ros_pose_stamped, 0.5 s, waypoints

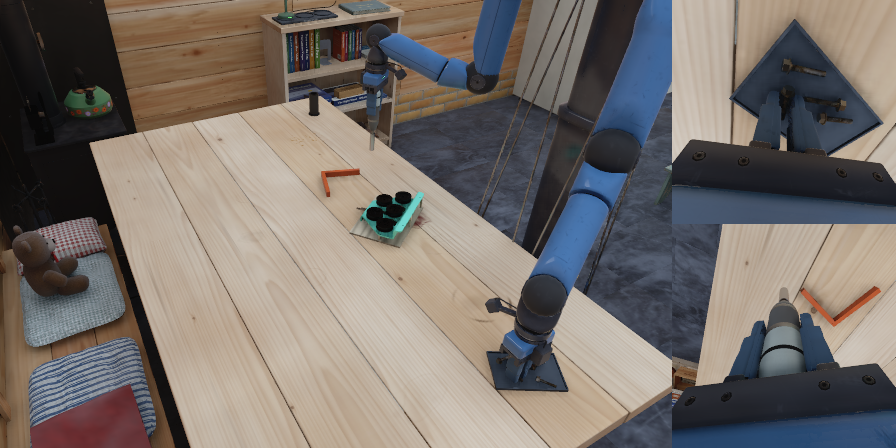R 279 -481 228, 1 0 -100, 82 57 0, 36. L 465 389 17, 1 0 -100, -100 -4 -1, 13. Base. Camera 1120 784 891, -39 -70 -60, -88 48 1
right_pose: {position: {x: 0.2786, y: -0.4811, z: 0.2283}, orientation: {x: 0.462, y: 0.887, z: 0.001, w: 0.003}}
right_gripper: {position: 0.0360}
left_pose: {position: {x: 0.4646, y: 0.3892, z: 0.0166}, orientation: {x: -0.720, y: 0.694, z: -0.003, w: 0.001}}
left_gripper: {position: 0.0134}
base: {forward: 0.0000, left: 0.0000, turn_left: 0.000}

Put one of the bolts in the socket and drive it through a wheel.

right_pose: {position: {x: 0.2788, y: -0.4808, z: 0.2303}, orientation: {x: 0.459, y: 0.888, z: 0.004, w: 0.005}}
right_gripper: {position: 0.0000}
left_pose: {position: {x: 0.4641, y: 0.3893, z: 0.0167}, orientation: {x: -0.723, y: 0.690, z: -0.004, w: 0.001}}
left_gripper: {position: 0.0003}
base: {forward: 0.0000, left: -0.0001, turn_left: 0.000}
